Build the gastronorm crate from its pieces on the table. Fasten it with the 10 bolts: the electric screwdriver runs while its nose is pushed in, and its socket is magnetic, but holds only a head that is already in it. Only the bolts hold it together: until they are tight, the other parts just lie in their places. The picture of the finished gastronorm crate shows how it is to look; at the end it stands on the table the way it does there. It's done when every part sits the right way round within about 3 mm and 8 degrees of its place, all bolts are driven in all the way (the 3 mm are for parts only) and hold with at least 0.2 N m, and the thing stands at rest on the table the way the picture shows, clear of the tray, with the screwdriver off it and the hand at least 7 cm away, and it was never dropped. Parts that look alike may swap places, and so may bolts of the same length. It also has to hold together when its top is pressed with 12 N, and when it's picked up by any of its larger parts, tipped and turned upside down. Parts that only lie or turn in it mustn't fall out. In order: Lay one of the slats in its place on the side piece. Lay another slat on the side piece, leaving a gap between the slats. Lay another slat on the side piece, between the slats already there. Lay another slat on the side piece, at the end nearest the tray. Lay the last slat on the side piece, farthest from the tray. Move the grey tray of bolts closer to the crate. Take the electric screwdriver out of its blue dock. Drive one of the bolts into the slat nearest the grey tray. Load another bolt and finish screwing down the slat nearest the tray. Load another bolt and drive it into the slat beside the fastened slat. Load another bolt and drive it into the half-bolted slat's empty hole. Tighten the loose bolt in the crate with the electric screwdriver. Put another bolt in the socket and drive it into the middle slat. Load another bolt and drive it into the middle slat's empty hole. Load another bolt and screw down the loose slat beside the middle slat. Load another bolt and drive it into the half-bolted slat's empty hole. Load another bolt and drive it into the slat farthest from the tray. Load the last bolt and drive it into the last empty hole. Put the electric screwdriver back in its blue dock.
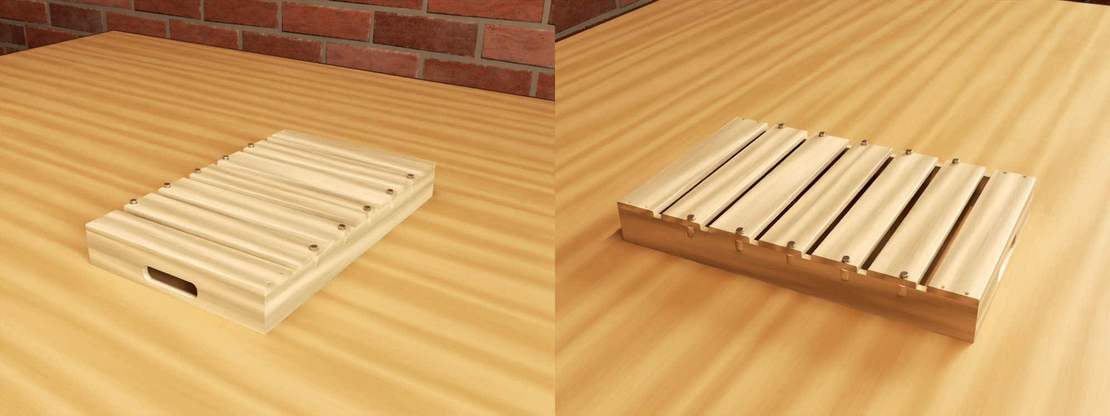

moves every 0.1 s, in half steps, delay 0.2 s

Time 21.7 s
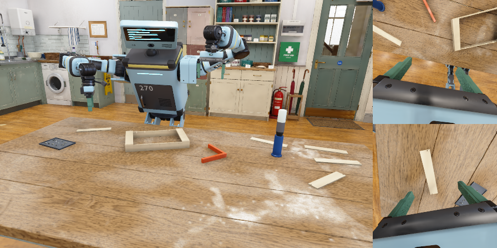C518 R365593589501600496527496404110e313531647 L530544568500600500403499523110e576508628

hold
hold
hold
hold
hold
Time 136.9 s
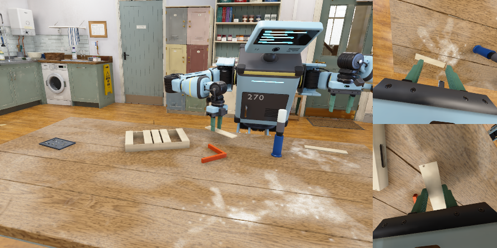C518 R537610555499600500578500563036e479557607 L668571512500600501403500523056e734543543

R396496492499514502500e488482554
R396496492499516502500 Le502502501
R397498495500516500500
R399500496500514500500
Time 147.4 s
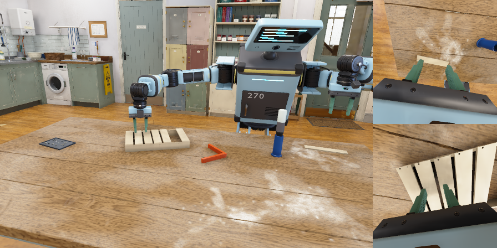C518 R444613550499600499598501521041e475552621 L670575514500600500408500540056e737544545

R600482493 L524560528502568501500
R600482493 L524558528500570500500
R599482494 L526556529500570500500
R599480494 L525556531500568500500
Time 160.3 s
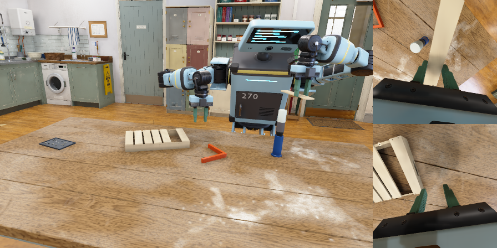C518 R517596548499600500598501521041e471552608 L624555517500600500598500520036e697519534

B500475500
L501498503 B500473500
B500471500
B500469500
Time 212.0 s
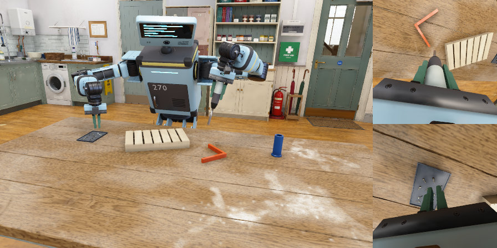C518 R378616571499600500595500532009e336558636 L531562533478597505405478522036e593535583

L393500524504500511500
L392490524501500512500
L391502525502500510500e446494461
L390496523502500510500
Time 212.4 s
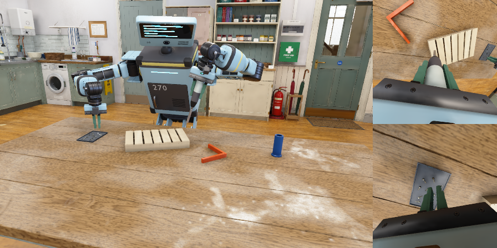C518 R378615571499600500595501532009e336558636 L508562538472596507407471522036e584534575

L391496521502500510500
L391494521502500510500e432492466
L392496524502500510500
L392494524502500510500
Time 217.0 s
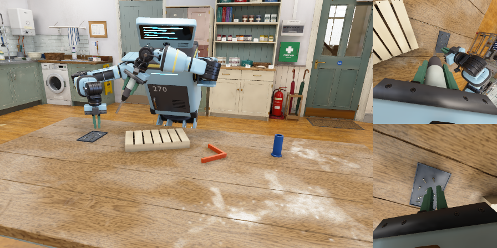C518 R378616571499600500595500532009e336560636 L426561556450586512416449520036e528533557

R497530505
R498524504500498500500
R499518502
R500514500
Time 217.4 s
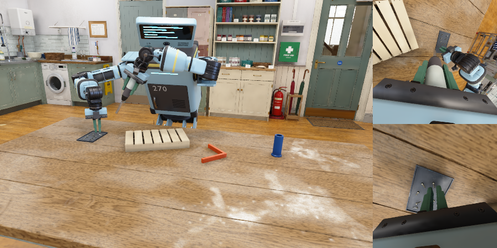C518 R378622572499600501594500535009e336561637 L426561556450586512416449520036e528532557

R500512500
R500508500
hold
hold
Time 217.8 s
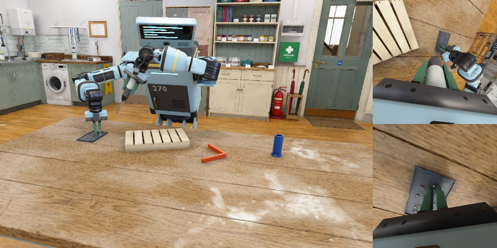C518 R378625572499600500594500535009e336562637 L426561556450586512416449520036e528532557

hold
hold
R500502500500500500491
hold
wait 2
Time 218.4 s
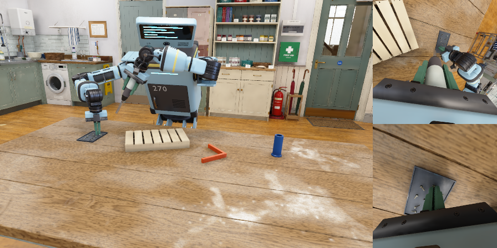C518 R378625572499600500594500535002e336562637 L426561556450586512416449520036e528532557

hold
hold
hold
hold
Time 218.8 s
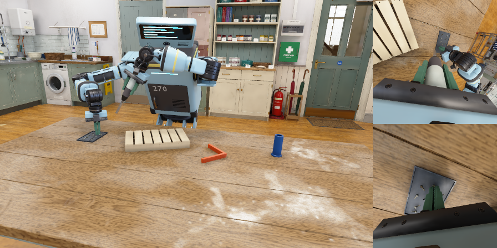C518 R378625572499600500594500535002e336562637 L426561556450586512416449520036e528532557

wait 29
R500494500 L502506501
R500476500 L504522500
R503458499500504500500 L505540498
R509452496500512500500 L507552499e511522496
R512458490500526500500e503484486 L504554500
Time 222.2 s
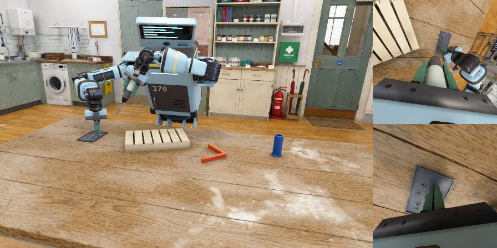C518 R378622572499600500594500535002e336562637 L426565556450586512416449520036e528533557

R511476492500544500500 L496542503
R508490493501556498500 L492526503
R508498497502558496500 L495514502
R507496495499558497500
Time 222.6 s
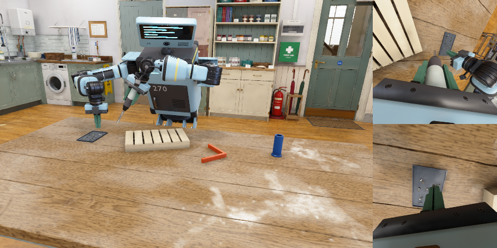C518 R380615571499600500599501510002e336559635 L426575556450586512417448520036e530538557

R510498494498560495500
R512500495500560491500
R512500495501560489500
R513500493502560487500e498500504
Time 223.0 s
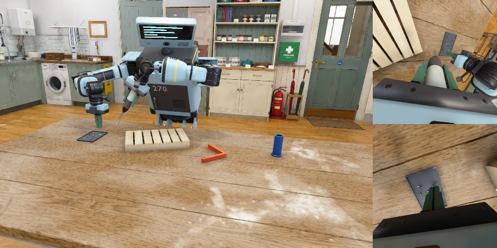C518 R382614570503600500594497466002e337561634 L426576556450586512417449520036e529539557

R513500491502560483500
R515500492503558477500
R517500493505558473500
R518500491507558468500
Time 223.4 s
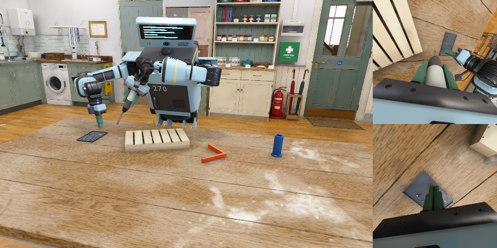C518 R385614568514599498569489428002e337561635 L426576556450586512417449520036e529539557

R518498491508558462500
R520498492511556456500
R522496493515554449500
R524494492518550442500
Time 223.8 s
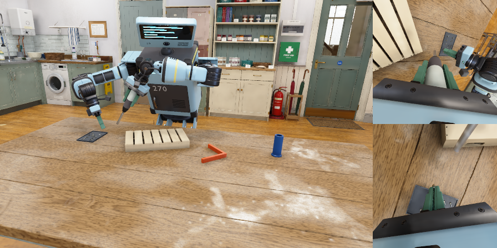C518 R389614566537593492527481406002e336564639 L426576556450586512417449519036e529539557

R522492491523546433500e495520531
R530492490520538438500
R546494485513522462500
R558498482505508485500
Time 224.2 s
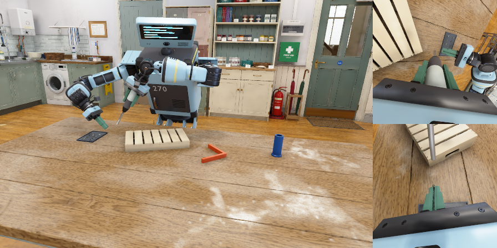C518 R394613564570570485485495401002e334569646 L426576556450586512417449519036e529539557

R550500485
R533500492
R514500498
hold
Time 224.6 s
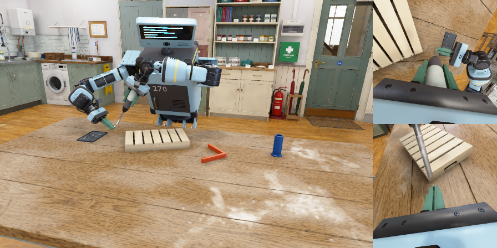C518 R405612561577562483478501402002e337573644 L426576556450586512417449519036e529539557

hold
L500498500
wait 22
L500500500
L497508501
L493514501
L493512501
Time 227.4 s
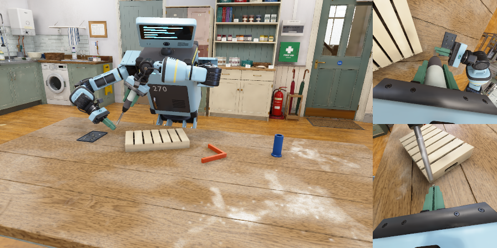C518 R406612561577562483478500402002e337573643 L426576556450586512417449520036e529539557

R500498500 L496506500
L496504500
L496504500
L497504501
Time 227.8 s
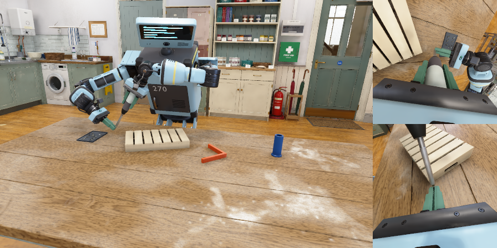C518 R406612561577562483478501402002e337573643 L425579556450586512416449519036e528541557

L498504504
R502496501499500497500 L498506504
L496506503
R503496499 L496508503
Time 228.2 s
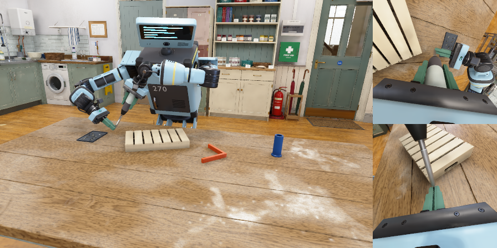C518 R406613561576562483478501402002e337573643 L424580556450586512416449519036e528541557

L496508503
L496508504
L494510504
L494510504
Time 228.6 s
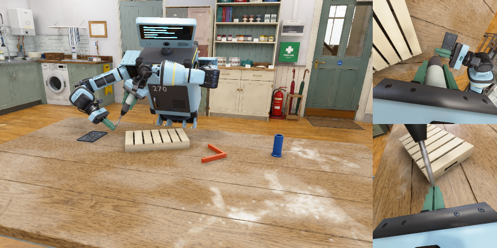C518 R405613561577562483478501402002e337573643 L424581556450586512417448520036e527542557

L496512503
hold
L498506504
L499502502
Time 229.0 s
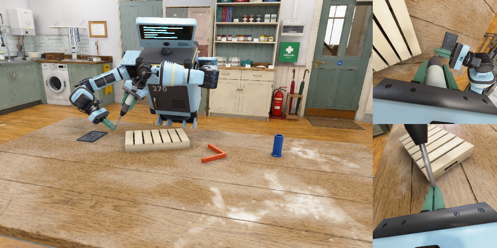C518 R405613561576562483478501402002e337573643 L423582556450586512417448520036e527542557

L502498501
L502498501
L502498501
L503496499
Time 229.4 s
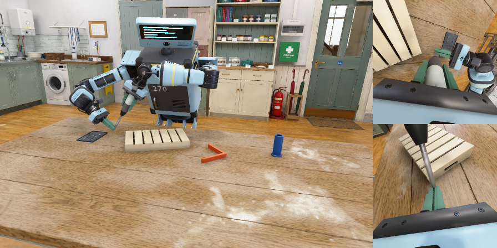C518 R405613561577562483478501402002e337573643 L423581556450586512417448519036e527542557

L503496499
L503496499
hold
hold
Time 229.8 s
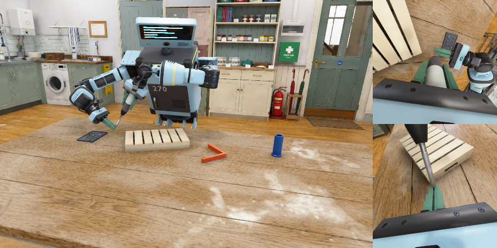C518 R406612561577561483478501402002e337573643 L424581556450586512417448519036e527542557

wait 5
L502496501
L502496501498500499500
hold
hold
hold
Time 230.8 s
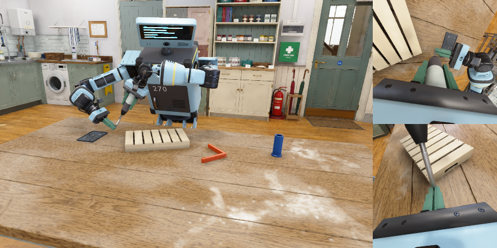C518 R406612561577561483478500402002e337573643 L424580556450586512417448520036e528542557

hold
hold
hold
L500498500
R500502500500500500523
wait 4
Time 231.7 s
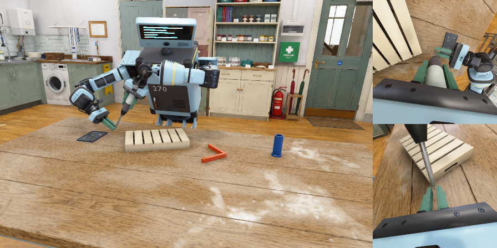C518 R406613561577561483478501402019e337574643 L424580556450586512416449520036e527542557

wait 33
R497498501 L503496499
R485486503 L511480501
R470478505501498507485 L520464505500500496500
R461486507498490535500 L526464515496500473500
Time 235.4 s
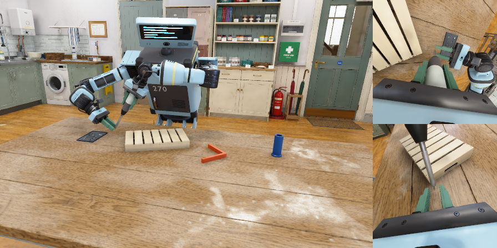C518 R405612561577561483478501402025e337573643 L424580556450586512416449520036e527542557

R453498508494478564500 L527470523489500452500e444422514
R447508507493468580500e503452454 L524472528486500444500
R444512505495460580500 L521474529488500449500e428432526
R445518506499456569500 L519486525492500458500
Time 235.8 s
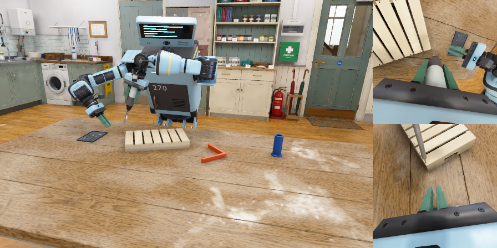C518 R396609563555582488491492401010e336566641 L429572560472596507407471522036e523532558

R448504501499454555500 L512478515494500472500
R453510503502452541500 L507492508497500485500
R456510502501452530500
R458510503501452521500e500486500
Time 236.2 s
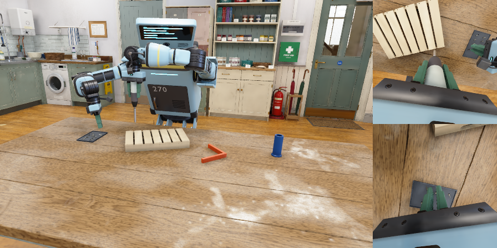C518 R384612563514599498527494404010e338561632 L433569564499600502403499523036e511521563

R458508503501452512500
R465508502501456507500
R472510502501464503500
R478504500500474500500
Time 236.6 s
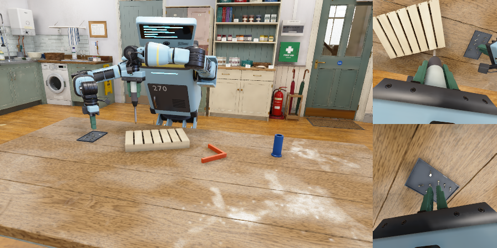C518 R375614564501600501560500420010e338558631 L433569564500600501403500523036e510520563

R484502501500482500500
R493502501500490500500
hold
hold
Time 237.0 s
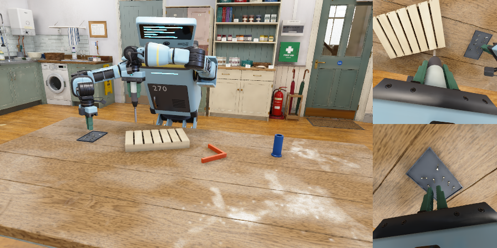C518 R371615564500600501574501432010e337558633 L433569564500600501403500523036e510520563

hold
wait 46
R500502500 L500502500
R502516501500498500500 L502516501
R504528502500496500500 L501530503
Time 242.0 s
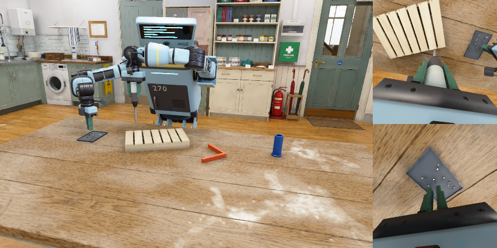C518 R371616564500600501574501433010e337558633 L433569564500600501403500523036e510520563

R504532502500496500500 L499532502
R502530501 L499526502
R502522501500498500500 L499518502
R502516501 L500512500
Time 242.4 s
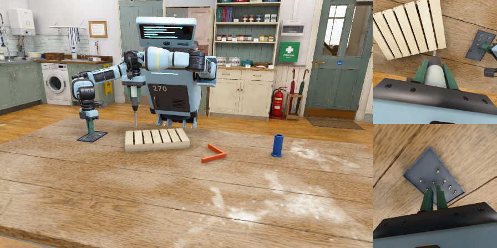C518 R372621564500600501575501434010e337560633 L433576565500600501403500523036e510523562

R500514500 L500510500
R500512500 L500508500
R500506500 L500504500
hold
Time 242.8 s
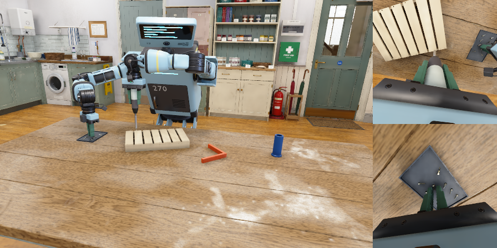C518 R372625564500600501576501435010e338562633 L433579565500600501403500523036e510525562

hold
hold
hold
R500500500500500500490
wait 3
